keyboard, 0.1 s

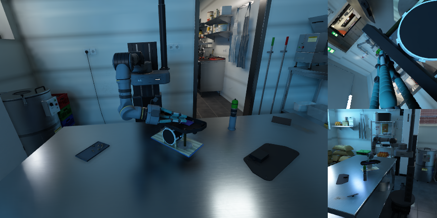R 89 363 753, 96 24 11, -24 97 -3, 12. Base. Camera 512, -2 37 93, 100 5 0

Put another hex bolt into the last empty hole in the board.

> f1 x5
